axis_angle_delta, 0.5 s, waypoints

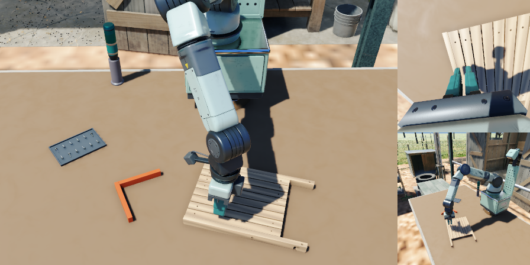R 542 -35 62, -1 -4 -100, -95 30 -1, 12. Camera 1209 -91 915, -74 0 -67, 1 100 0

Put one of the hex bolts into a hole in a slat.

position: -10.0 -15.2 3.1; rotation: -0.82 0.37 -0.44 27.7
